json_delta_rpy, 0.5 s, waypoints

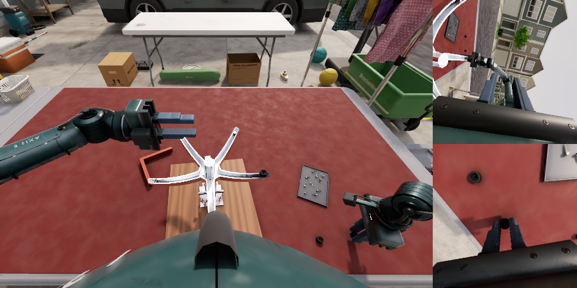R 284 -399 36, 0 3 -100, 96 -27 -1, 18. L 418 59 326, -1 -100 0, 0 0 100, 30. Base. Head 0 47. Camera 109 0 601, 68 0 -73, 0 -100 0

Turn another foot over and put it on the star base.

{"right": {"position": {"x": 47.7, "y": 138.5, "z": 119.5}, "rotation": {"roll": 32.5, "pitch": -3.4, "yaw": 4.3}, "grip": 0.13}, "left": {"position": {"x": 0.0, "y": -0.3, "z": -0.1}, "rotation": {"roll": 0.1, "pitch": 0.0, "yaw": 0.0}}, "base": {"forward": 0.0, "left": 0.1, "turn_left": 0.0}, "head": {"pan": 0.1, "tilt": -0.1}}
